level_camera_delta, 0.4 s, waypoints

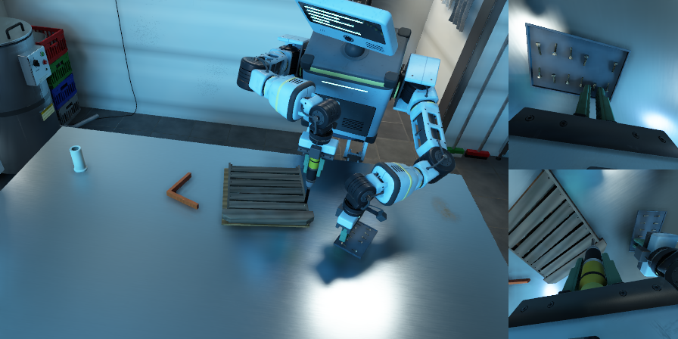R 240 739 933, 0 100 0, 93 0 -36, 32. L 363 918 822, 0 100 0, -58 0 -81, 11. Base. Camera 937, 5 63 78, 100 -7 0

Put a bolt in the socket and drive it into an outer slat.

R500506500500500500482 L500505501500501500492 B500500500
